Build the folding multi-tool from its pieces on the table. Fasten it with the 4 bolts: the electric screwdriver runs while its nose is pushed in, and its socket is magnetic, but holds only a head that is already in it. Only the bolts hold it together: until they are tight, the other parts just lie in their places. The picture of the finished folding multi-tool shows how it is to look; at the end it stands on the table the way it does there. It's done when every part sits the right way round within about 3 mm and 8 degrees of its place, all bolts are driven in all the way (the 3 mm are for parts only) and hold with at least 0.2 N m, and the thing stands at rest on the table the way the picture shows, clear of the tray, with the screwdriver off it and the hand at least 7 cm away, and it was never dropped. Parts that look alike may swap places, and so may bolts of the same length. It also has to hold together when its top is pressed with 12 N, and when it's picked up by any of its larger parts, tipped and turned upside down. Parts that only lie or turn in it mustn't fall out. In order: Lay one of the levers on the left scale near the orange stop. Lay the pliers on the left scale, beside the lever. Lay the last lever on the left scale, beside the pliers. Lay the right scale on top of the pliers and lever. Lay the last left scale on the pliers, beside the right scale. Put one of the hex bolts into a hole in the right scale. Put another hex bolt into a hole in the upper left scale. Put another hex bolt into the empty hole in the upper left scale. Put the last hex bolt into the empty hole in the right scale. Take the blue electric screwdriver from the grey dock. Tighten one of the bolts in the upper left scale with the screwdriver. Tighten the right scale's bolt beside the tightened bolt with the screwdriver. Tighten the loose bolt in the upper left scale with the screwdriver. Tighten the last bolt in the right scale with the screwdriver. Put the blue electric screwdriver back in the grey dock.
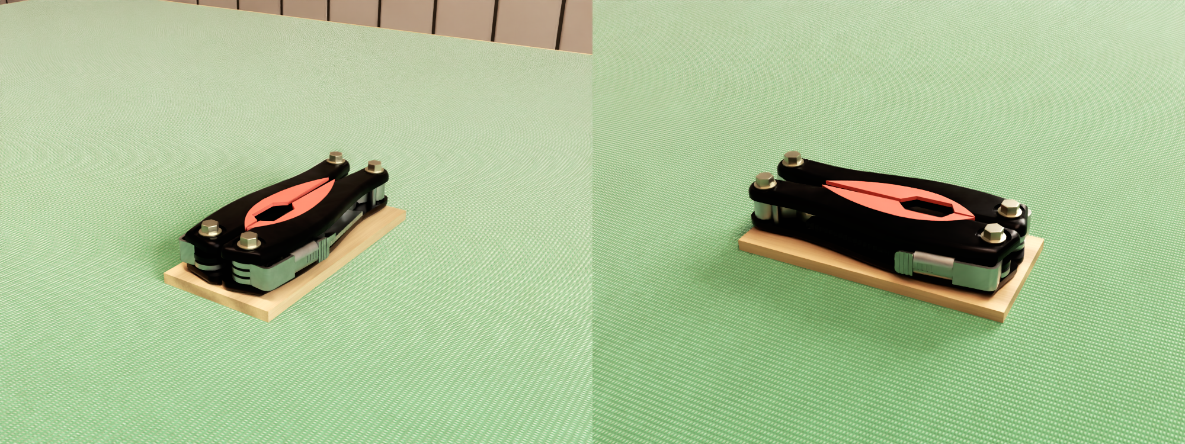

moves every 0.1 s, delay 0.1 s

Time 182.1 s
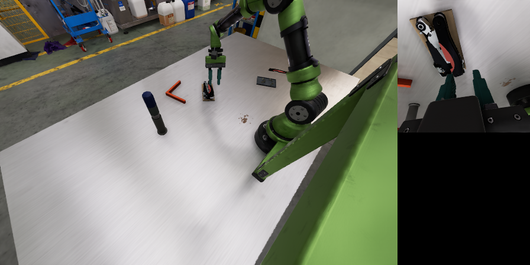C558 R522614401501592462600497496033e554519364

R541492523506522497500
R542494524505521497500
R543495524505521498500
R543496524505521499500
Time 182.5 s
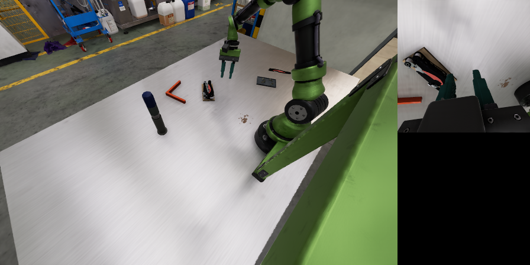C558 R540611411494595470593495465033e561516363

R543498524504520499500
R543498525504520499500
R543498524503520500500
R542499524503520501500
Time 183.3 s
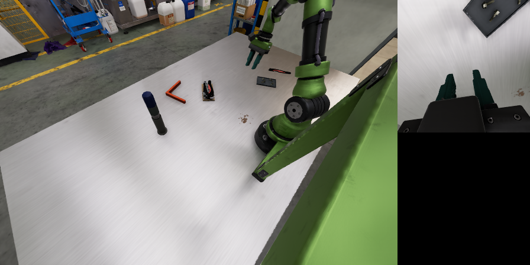C558 R577609432480597488556501417033e574519372

R543502523502521503500
R543503523501520503500
R543504523501520503500
R543505524501521504500
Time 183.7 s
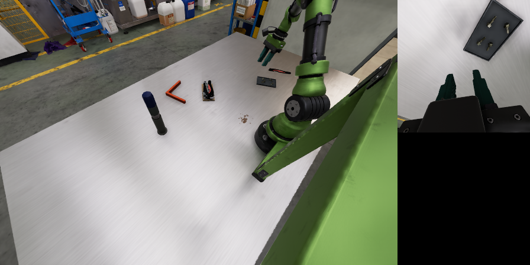C558 R596610442474596496528504404033e582525379

R543507526500522505500
R543510526500522506500
R542513525500522506500
R539515523499522506500
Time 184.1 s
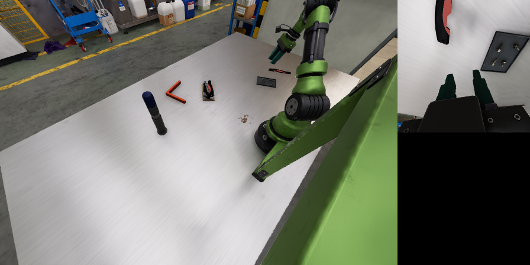C558 R614614452466594506495504400033e595537388

R534518520499521507500e526535514
R525519515499518506500
R515519509500512504500e507524509
R507513505500507502500
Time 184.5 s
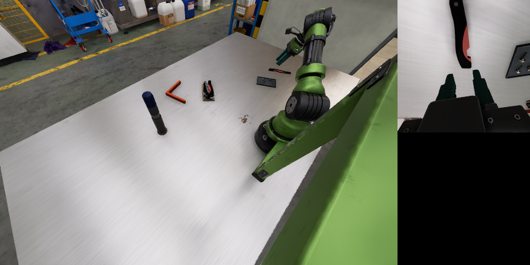C558 R627621460461591514467500405033e604551393

R501506502500503501500
hold
R500500500
hold
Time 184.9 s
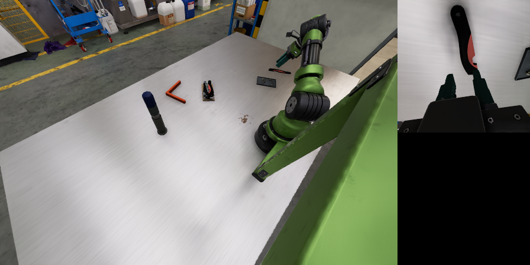C558 R628624460460590515463500407033e604552393

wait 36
R500502499
R499507495
R498511492500499500500
R498511494
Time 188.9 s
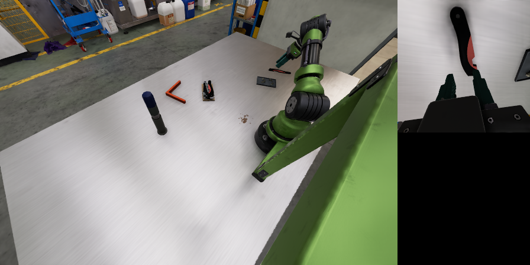C558 R628626459460590515464500407033e603552393

R499509498
R499508499
R500508500
R500506500
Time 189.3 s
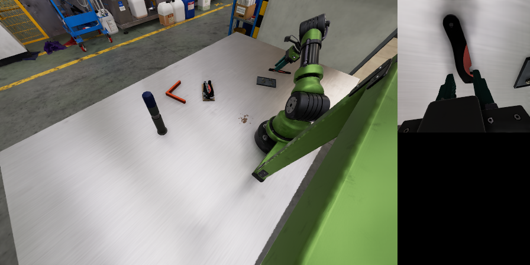C558 R628629458460590515464500407033e602552394

R500504500
hold
hold
hold
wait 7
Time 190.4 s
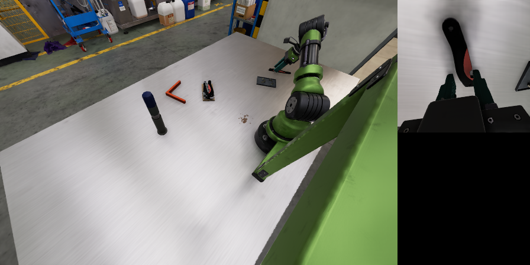C558 R628631458460590515464500407033e603553394

hold
hold
R500501500500500500495
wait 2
R499501500500500500495
hold
R499501500499500500495
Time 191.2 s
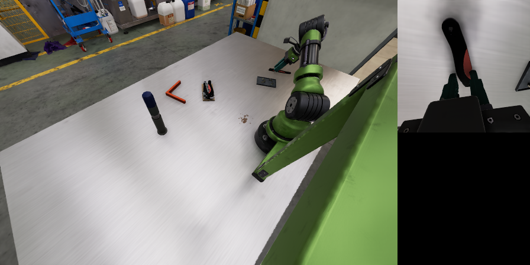C558 R628631458460590515464500407023e603553394

hold
R499501500500500500500
hold
R499501500500500500495
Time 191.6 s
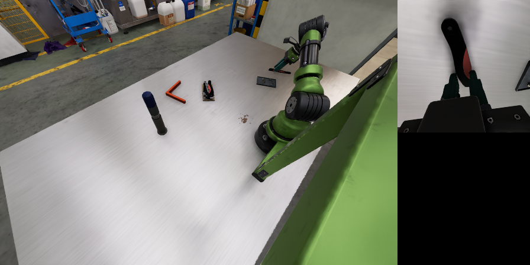C558 R628631458460591515464500407021e602553394

hold
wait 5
R498498499500499500500
R493489497500496499500
R486480494501492497500
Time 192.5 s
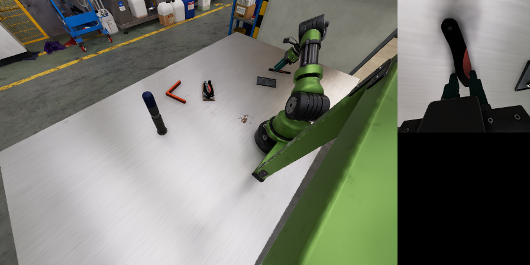C558 R626629457460591514466500406021e601551393

R475477487501487495500
R466479482501482494500
R459482479500480494500
R455486477500479495500e464472485
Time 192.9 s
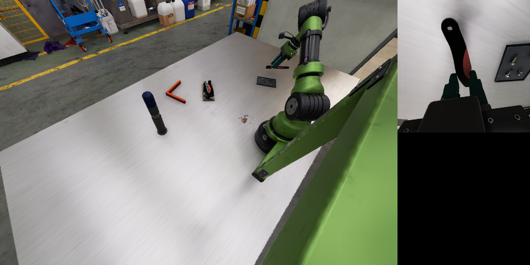C558 R613621451466594507490504401021e589538389

R454489475500479495500
R454490475500480495500
R454493475499481496500
R454495475499481497500
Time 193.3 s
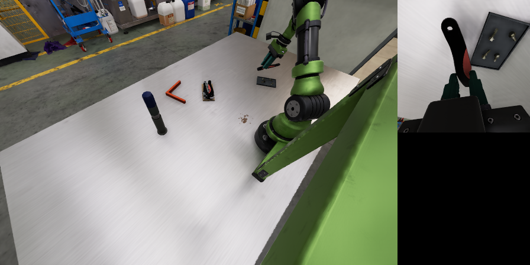C558 R593616440471596498519504402021e575527380

R455496476499480497500
R455497478498480497500
R454498478498481498500
R454498476498481499500
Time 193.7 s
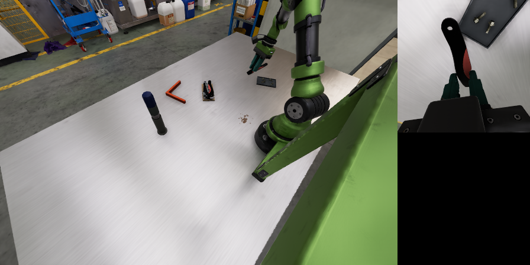C558 R574615430477597489547501412021e566521372

R453498476498481499500
R452499476498481499500
R453500476497480499500
R454500477497480500500
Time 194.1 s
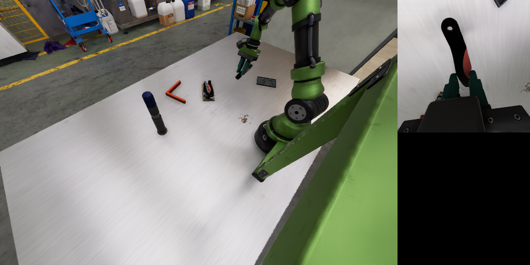C558 R556615421482597482568498426021e561518366

R454501478497481500500
R453503477497481501500
R454504476496480501500
R455504476495480502500
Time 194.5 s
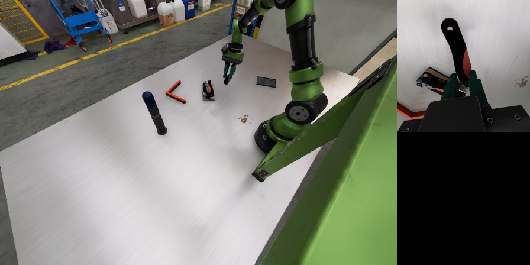C558 R533616410490595472588495453021e553519362

R455505478495479502500
R456506479495479503500
R459508481495479504500
R465510483495481504500
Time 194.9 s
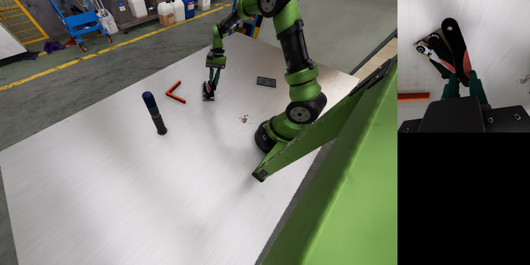C558 R515618401497593462599497483021e545524363

R476512487495485503500
R486511492497489502500
R494506497498495502500
hold
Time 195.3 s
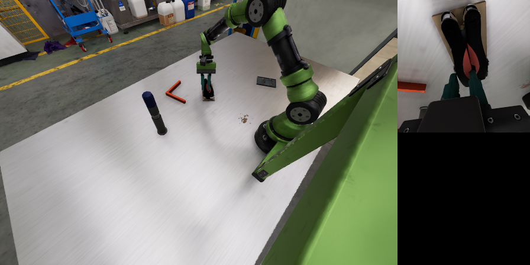C558 R507623397500590457600500500021e541529365

hold
hold
R500500500
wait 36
R499501500
R498503500501501500500
R498504500
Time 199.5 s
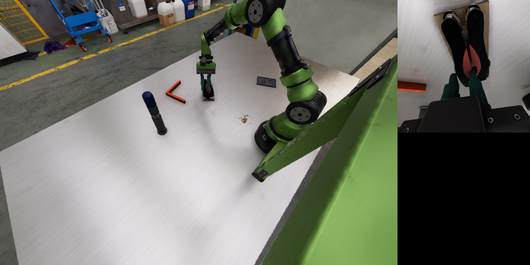C558 R507623397500590457600500499021e541529365

R499504500
R500504500
R500503500
hold
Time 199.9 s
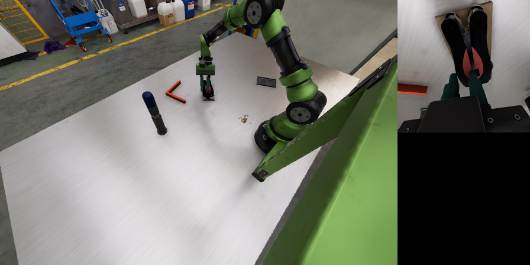C558 R507624397499591458600500499021e541529365

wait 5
R501502500500500497500
R502502500500500494500
R503503500500500494500
R503503500500500496500
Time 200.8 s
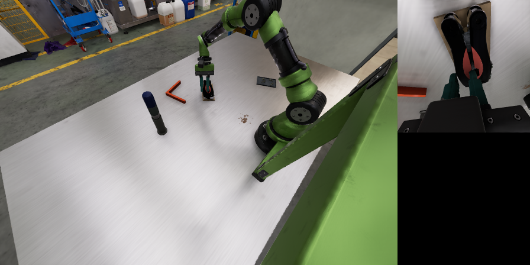C558 R507624397504591458600495499021e539531365

R504503500
R504503499500500500500
R504503499500500502500
R503503498500500505500
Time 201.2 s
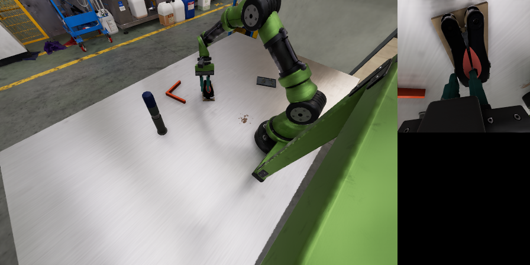C558 R508625397504591458600495499021e540530365

R502503499500500507500
R501502499499500507500
R500502500499500504500
R499502500
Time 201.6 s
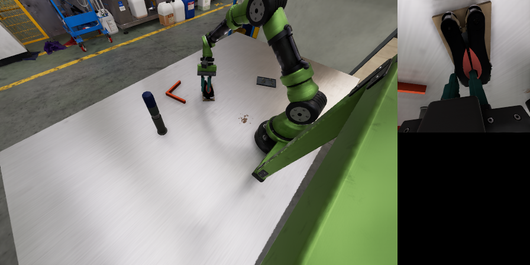C558 R508625397495590458600505499021e543528366

R498502501
R497502502500500498500
R498502502501500497500
R499502502501500498500
